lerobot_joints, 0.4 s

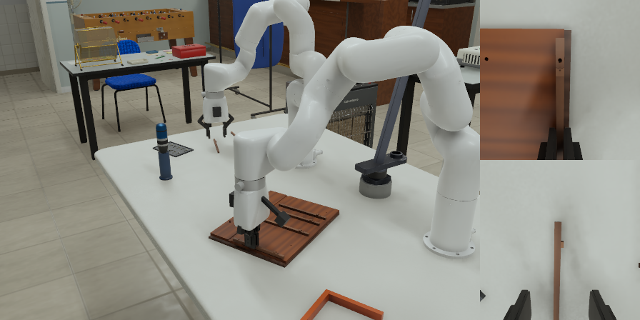R joints -7 1 -53 148 2 31 46, 249 -656 61, 0 0 -100, -95 31 0, 56. L joints 33 24 -6 118 2 38 142, 516 91 45, 0 2 -100, 90 43 1, 6. Camera 1018 978 688, -44 -81 -39, -88 48 -3
{"right_j1.pos": -7.0, "right_j2.pos": 1.3, "right_j3.pos": -52.7, "right_j4.pos": 147.9, "right_j5.pos": 2.3, "right_j6.pos": 31.4, "right_j7.pos": 46.3, "right_grip.pos": 63, "left_j1.pos": 33.3, "left_j2.pos": 24.1, "left_j3.pos": -5.6, "left_j4.pos": 117.9, "left_j5.pos": 2.3, "left_j6.pos": 38.2, "left_j7.pos": 142.0, "left_grip.pos": 6}

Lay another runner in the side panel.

{"right_j1.pos": -7.0, "right_j2.pos": 1.3, "right_j3.pos": -52.7, "right_j4.pos": 147.9, "right_j5.pos": 2.2, "right_j6.pos": 31.4, "right_j7.pos": 46.3, "right_grip.pos": 63, "left_j1.pos": 33.3, "left_j2.pos": 24.4, "left_j3.pos": -5.6, "left_j4.pos": 117.9, "left_j5.pos": 2.3, "left_j6.pos": 38.0, "left_j7.pos": 141.9, "left_grip.pos": 0}
